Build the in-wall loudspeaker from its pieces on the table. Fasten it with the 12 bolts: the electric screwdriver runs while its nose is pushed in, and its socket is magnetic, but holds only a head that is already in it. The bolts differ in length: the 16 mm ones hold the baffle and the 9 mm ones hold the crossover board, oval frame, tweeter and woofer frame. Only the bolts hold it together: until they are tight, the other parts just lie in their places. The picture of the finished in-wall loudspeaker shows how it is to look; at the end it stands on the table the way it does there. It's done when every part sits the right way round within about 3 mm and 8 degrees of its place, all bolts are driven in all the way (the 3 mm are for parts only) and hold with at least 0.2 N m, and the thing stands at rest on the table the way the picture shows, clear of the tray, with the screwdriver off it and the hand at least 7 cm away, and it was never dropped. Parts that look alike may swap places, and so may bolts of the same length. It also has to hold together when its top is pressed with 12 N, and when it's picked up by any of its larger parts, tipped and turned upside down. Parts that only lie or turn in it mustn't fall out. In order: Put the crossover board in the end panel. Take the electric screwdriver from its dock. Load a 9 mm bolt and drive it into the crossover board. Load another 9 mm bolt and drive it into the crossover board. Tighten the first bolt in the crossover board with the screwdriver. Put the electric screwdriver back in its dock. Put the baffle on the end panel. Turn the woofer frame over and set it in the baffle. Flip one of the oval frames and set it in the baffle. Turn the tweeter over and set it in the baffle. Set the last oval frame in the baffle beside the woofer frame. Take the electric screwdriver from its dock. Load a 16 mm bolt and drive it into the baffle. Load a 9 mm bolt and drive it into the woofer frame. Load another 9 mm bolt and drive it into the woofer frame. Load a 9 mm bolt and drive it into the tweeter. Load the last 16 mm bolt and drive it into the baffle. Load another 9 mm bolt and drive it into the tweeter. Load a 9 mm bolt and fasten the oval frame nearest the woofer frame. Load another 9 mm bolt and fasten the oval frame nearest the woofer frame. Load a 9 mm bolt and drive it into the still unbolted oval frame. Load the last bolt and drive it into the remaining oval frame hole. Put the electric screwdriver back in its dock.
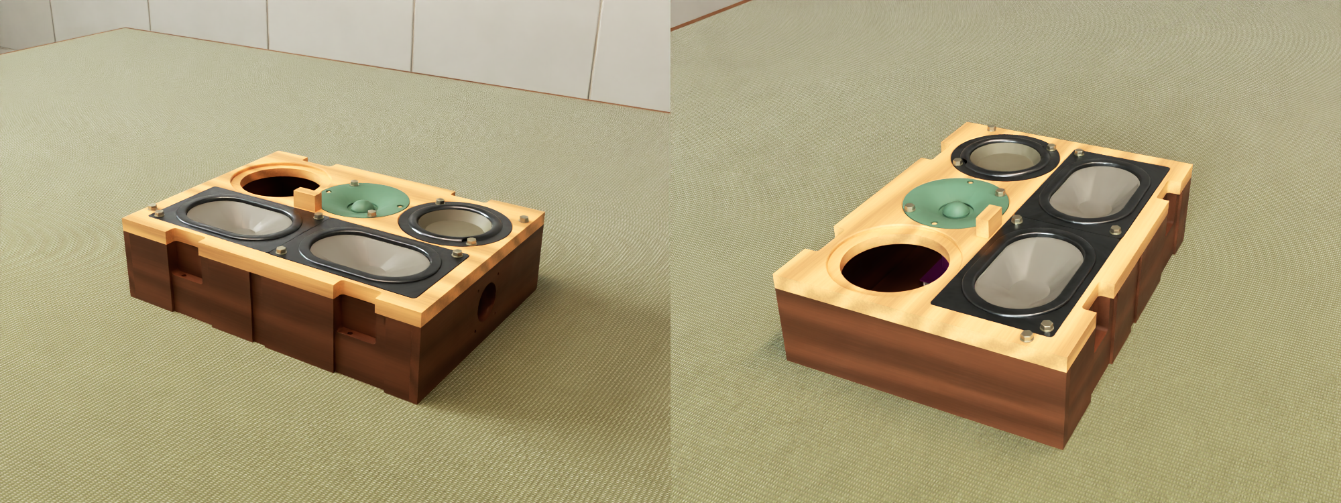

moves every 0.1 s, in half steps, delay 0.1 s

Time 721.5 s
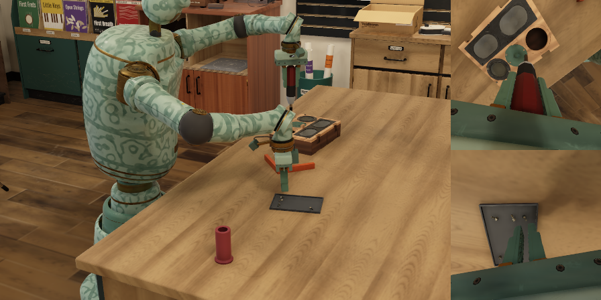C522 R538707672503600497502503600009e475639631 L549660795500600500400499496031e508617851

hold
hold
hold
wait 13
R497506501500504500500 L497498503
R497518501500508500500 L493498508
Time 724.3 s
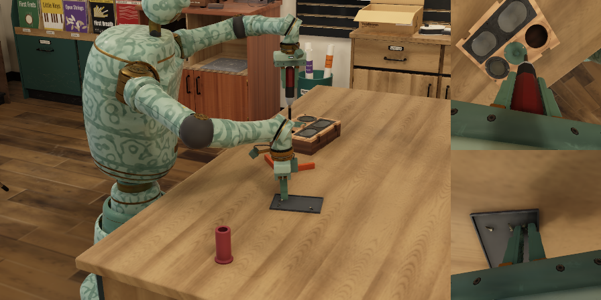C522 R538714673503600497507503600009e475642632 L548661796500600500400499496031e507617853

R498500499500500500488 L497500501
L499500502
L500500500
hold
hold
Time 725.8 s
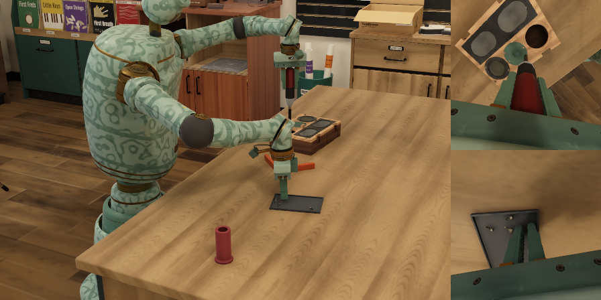C522 R538713673503600497507503600008e475642632 L548662796499600500400499496031e507618853

R500468500
R498480499
hold
hold
hold
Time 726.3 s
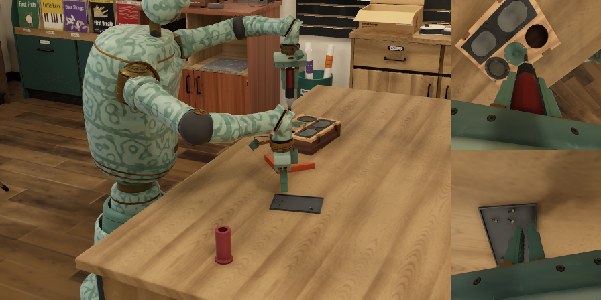C522 R538707673503600497507503600008e475639631 L548662796499600500400499496031e507618853

hold
hold
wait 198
R498498499498482499503
R497498497497448501503
R496498494495426503489
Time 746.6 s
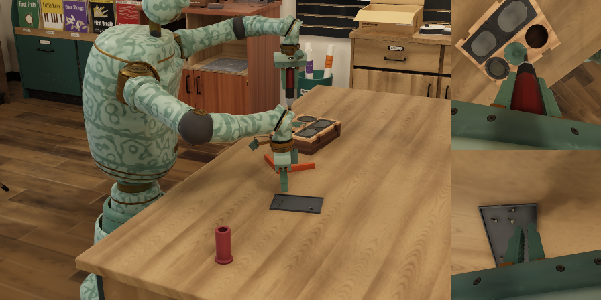C522 R538707673503600496497504600011e475639631 L548662796499600500400499496031e507618853

R496500494495420503500
R495500496497420503500
R494500494497418503500
R494498494497418501500
R493498496497418501500
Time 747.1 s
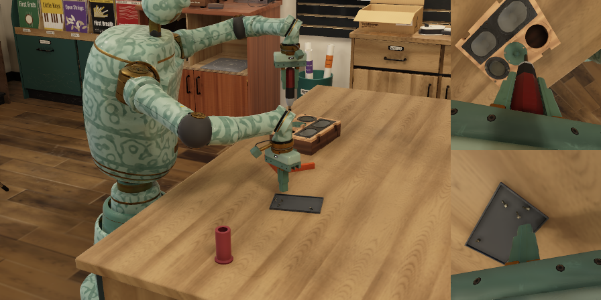C522 R537708673504600495435506575000e474641631 L548662796499600500400499496031e507618853

R496498494497418503500
R496498494497420503500
R494500494497418503500
R495500496497418501500
R496498494497418501500e498500499
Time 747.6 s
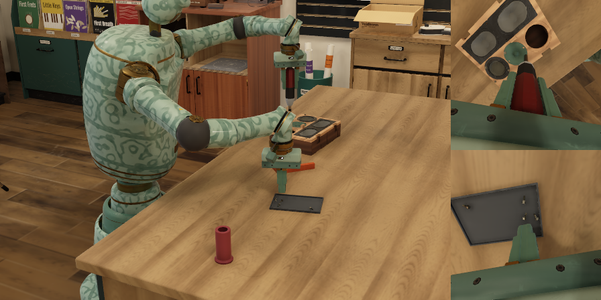C522 R535708673505600496401505509000e473643631 L548662796499600500400499496031e507618853

R496498494499418504500
R496498494499418504500
R495500496499420502500
R493498496499418502500
R494498494501418504500
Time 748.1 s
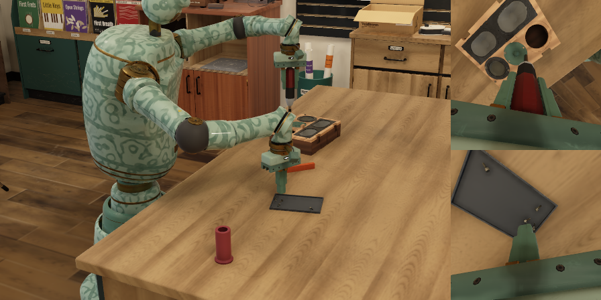C522 R532708672505600498422503438000e472645631 L548662796499600500400499496031e507618853

R494500494501418504500
R495500496501420503500
R496498494499418504500
R496498494501418504500
R495498496501418504500
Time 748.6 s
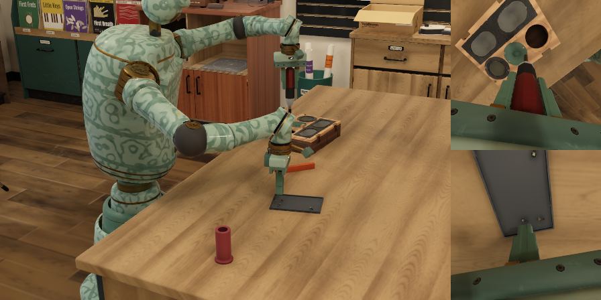C522 R529708670501600501487501401000e471647631 L548662796499600500400499496031e507618853

R496500494501420503500
R496500494503418503500
R496498494503418505500
R495498496501436504500
R496498499500470500500
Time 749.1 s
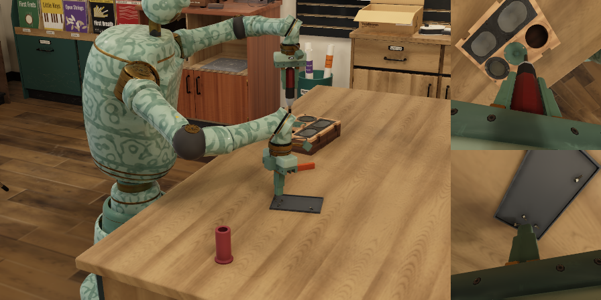C522 R528708666496600501564504423000e471649631 L548662796499600500400499496031e507618853

hold
hold
hold
hold
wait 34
R502500501
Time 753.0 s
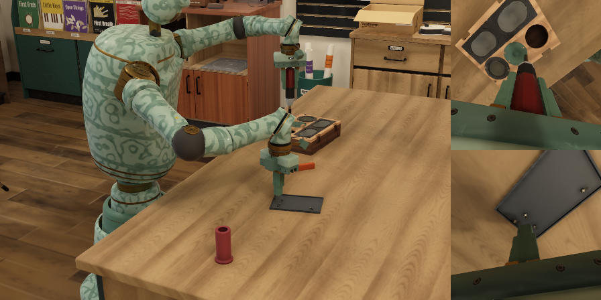C522 R527708666496600501570503428000e470650631 L548662796499600500400499496031e507618853

R506506506503498499500
R511512510506496496500
R513514511
R511512510504498495500
R508510507
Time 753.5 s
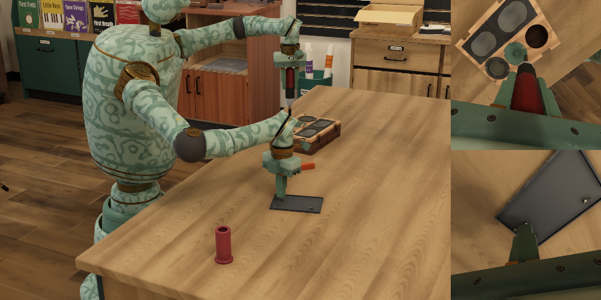C522 R531711668499600504571504430000e471652632 L548662796499600500400499496031e507618853

R501510503
R498510499
R498510499
R503504505
R506502508
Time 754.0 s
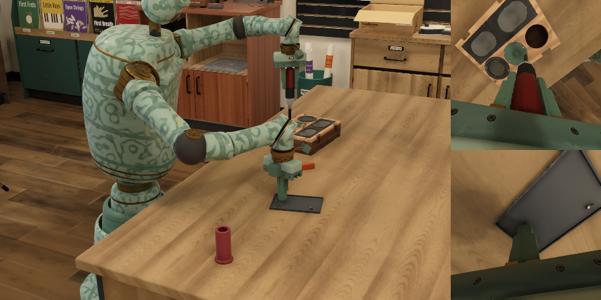C522 R531713668500600504571503430000e471653633 L548662797500600500400500496031e507618853

R509502511
R509502511
R510502509
R510502509
R509502511
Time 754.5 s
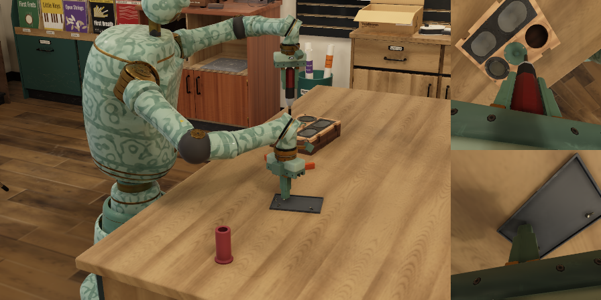C522 R534713671499600504571504430000e474654635 L548662796500600500400500496031e507618853

R509502511
R510502509
R508502509
R504494506
R499488502500500500514
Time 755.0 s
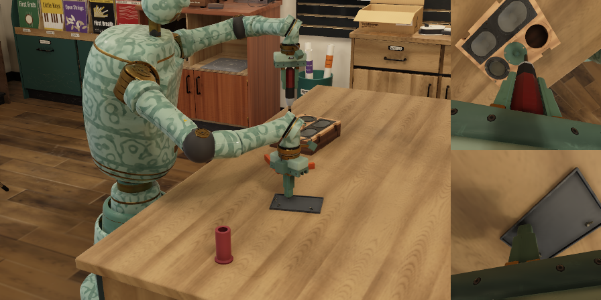C522 R536713674499600504571504430000e476654637 L548662797500600500400500496031e507618853

R492480493497500501507
R484478486497500503508
R482480484496500505500
R485484487496500505500
R492490493
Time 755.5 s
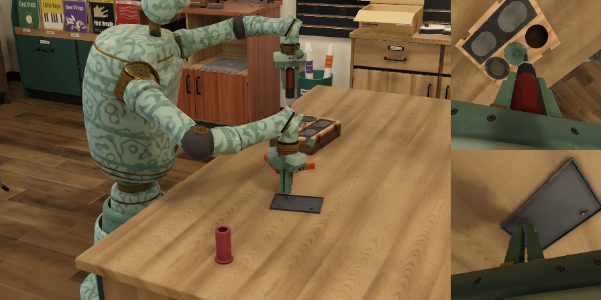C522 R533708671497600502571504430006e476651636 L548662796500600500400500496031e507618853

hold
R498498499
R498498499
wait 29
R500504500500504500500
R500516500500512500500
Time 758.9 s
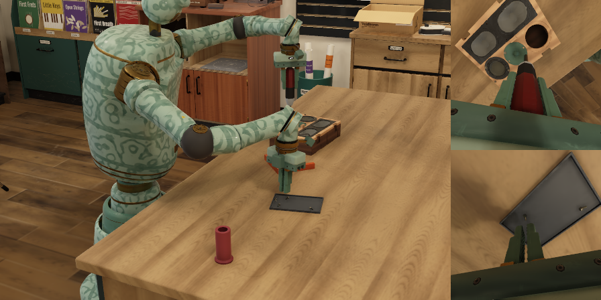C522 R533708670496600501571504430006e475651635 L548662796499600500400499496031e507618853

R499524502498514499500
R497522501
R498514499
R498510499
R500508500
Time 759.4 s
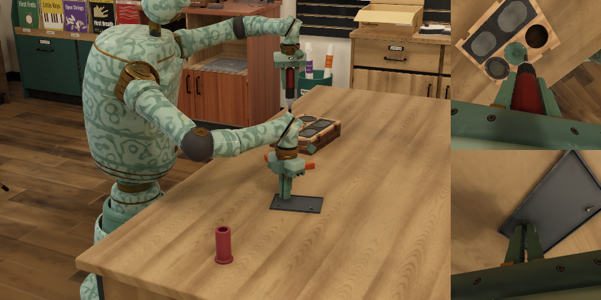C522 R533713671496600501566503425006e475653636 L548662796499600500400499496031e507618853

R500508500
R499506502
R497502501
R497500501502500501504
R498500499502500501504
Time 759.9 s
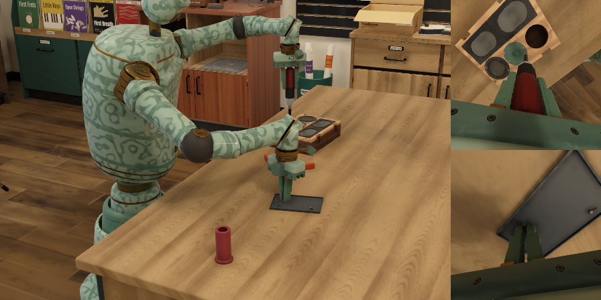C522 R533714671496600501566504425008e475654636 L548662796500600500400499496031e507618853

R498500499500500500500
R498500499498500499497
hold
hold
R497500501500500500495
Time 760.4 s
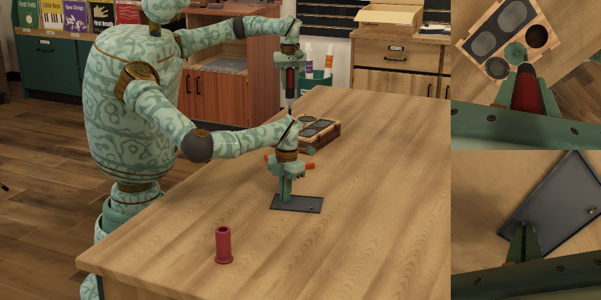C522 R533714671496600501566503425003e475654636 L548662797499600500400499496031e507618853

hold
hold
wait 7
R500486500 L498500499
R500466500 L498506499
R501448509504500495500 L497508501
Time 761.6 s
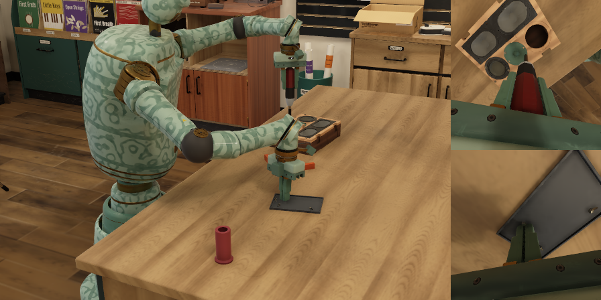C522 R533714671496600501566503425001e475653636 L548662796499600500400499496031e507618853

R502444526508502490500 L497510501
R507454555514504477500 L498512499
R512474586522506465500 L500512500
R514484604527508456500e480526496
R515486608530508453500
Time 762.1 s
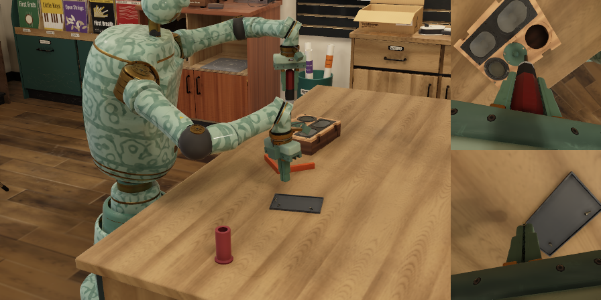C522 R534703682512599510564500423001e474651634 L548664796500600500400500496031e507619853

R515486608530508453500
R513484607531508451500 L498510499
R512482609531506451500
R513480607532504454500
R513478607534504454500
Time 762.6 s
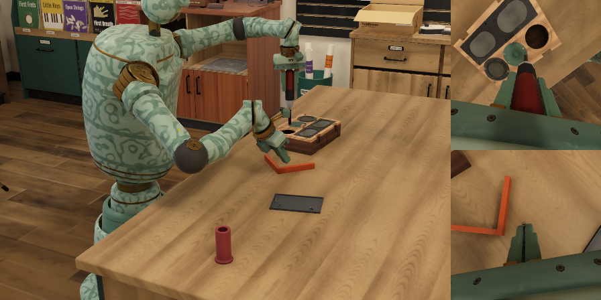C522 R539699711553579532557495418001e470663637 L548664796500600500400500496031e507619853

R512476609534504454500 L499510502
R509474606532504454500
R508476602532504454500
R506480584528504461500
R503486562520504471500
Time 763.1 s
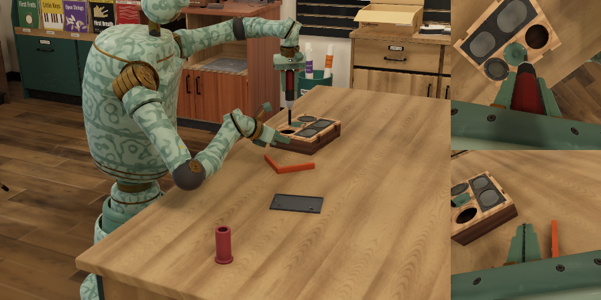C522 R543693743580535549553499415001e464686656 L548664796500600500400500496031e507619853

R500492538512502483500
R500498519507500492500 L498510499
hold
hold
hold
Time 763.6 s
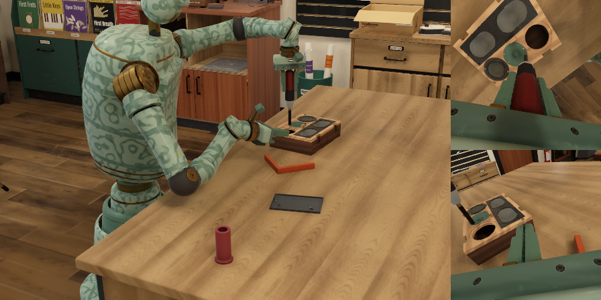C522 R544691750584522550551500414001e462690661 L548664796500600500400500496031e507619853

hold
L500510500
hold
hold
hold
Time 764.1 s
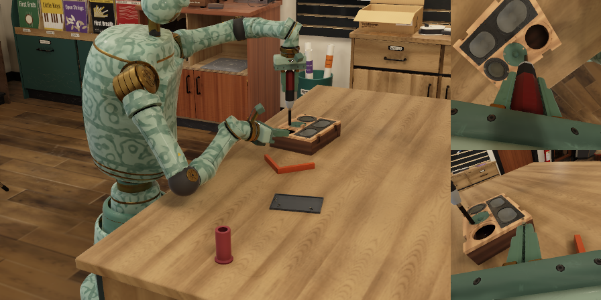C522 R544691750584522550551500414001e462690661 L548664796500600500400500496031e507619853

hold
hold
R499498502
hold
hold
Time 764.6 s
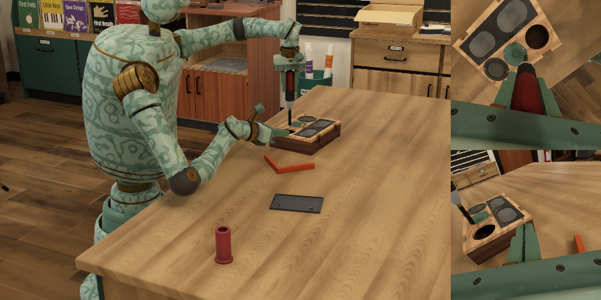C522 R544691750584522550551500414001e462690661 L548664796500600500400500495031e507619853

hold
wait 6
L497506501
L497498501
R500500500 L497492501
L498492499
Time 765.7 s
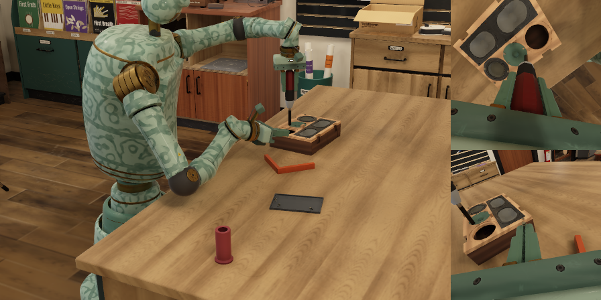C522 R544691750584522550551500414001e462690661 L548664796500600500400500496031e507619854

L498484499
L498464499
L496452486500494500500
L492454460500482500500
L492462434500470500500
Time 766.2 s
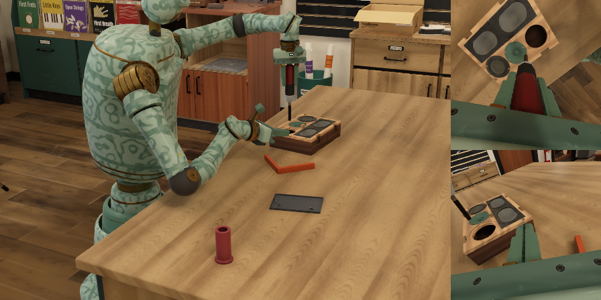C522 R544691750584522550551500414001e462690661 L547658795499600500400499494031e507615852

L492466415500462500500
L490470408498458499500
L488472410498458499500
L488472410500458500500
L490472410500458500500
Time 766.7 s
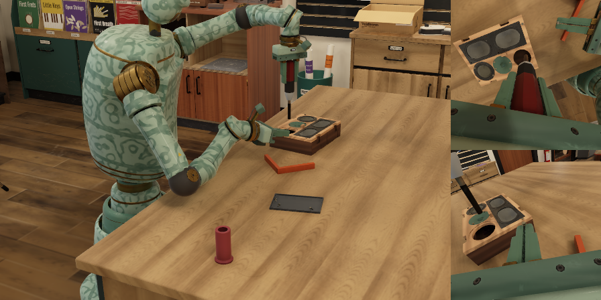C522 R544691750584522550551500414001e462690661 L545649771499600499410499457031e512602831

L490472410499458497500
L491472413499460497500
L492480428498466499500
L495498456500478500500
L497508482500490500500
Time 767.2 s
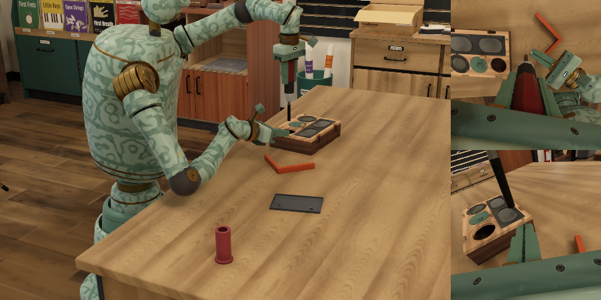C522 R544691750584522550551500414001e462690661 L543643750500600499429499430031e512595815

L498506493
L497502497
hold
hold
hold
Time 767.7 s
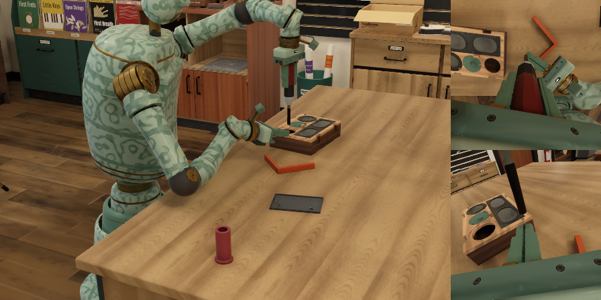C522 R544691750584522550551500414001e462690661 L543645747500600499432499427031e512596812

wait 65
L497502501
L493512502
L491516501
L493512502
L497504501
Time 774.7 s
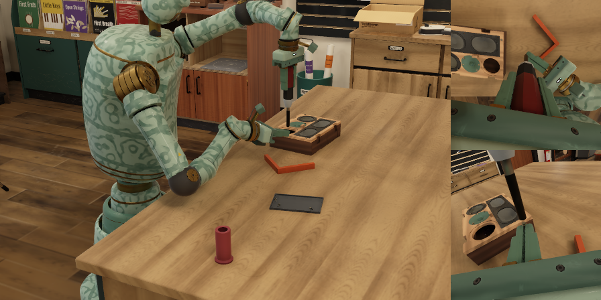C522 R544691750584522550551500414001e462690661 L542648747500600499432499427031e513597813

L498502499
L498500499
hold
L499498502500504500500
L499500502500512500500
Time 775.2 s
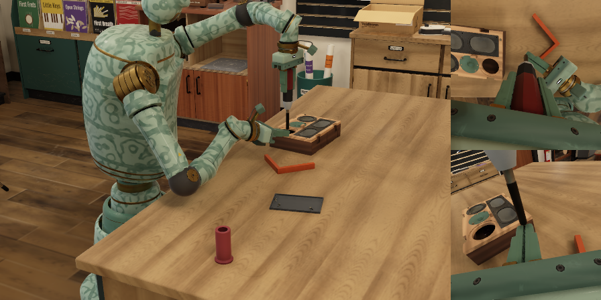C522 R544691750584522550551500414001e462690661 L542649747500600499432499427031e513598813

L500500500500526500500
L500500500500544500500
L500498500500554500500
L497498501498558499500
L497498501498558499500
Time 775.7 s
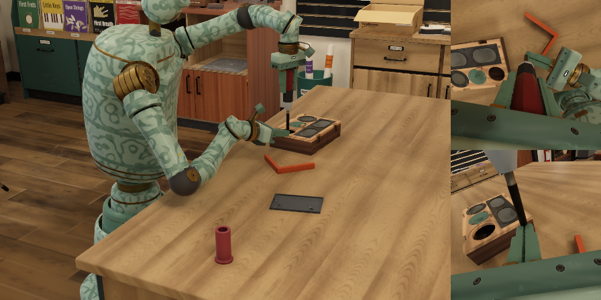C522 R544691750584522550551500414001e462690661 L542650748499600499413499451031e514601813

L496498501500558500500
L494498498500558500500
L495496496500558500500
L497496497500558500500
R500498500 L501498498500556500500
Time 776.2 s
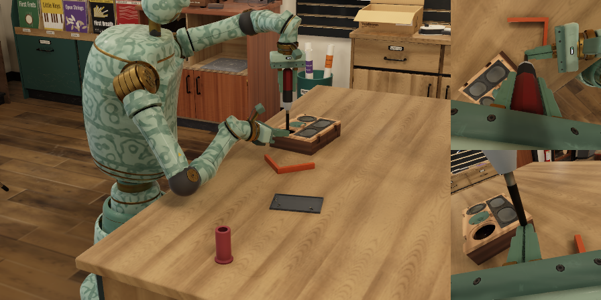C522 R544691750584522550551500414001e462690661 L542650749499600500400499503031e516607814

L500498500499556502500
L499498502497558501500
L497498503498558499500
L496498501500558500500
L496498499500558500500
